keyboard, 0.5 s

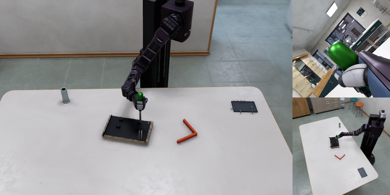R 24 1120 1223, 93 -9 -36, -37 -12 -92, 0, tips 30 55 86, 17 31 59, 5 29 59, -7 25 55, -18 25 54. Base. Camera 1328, 0 66 75, 100 -1 0

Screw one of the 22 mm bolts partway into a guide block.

> d1 f4
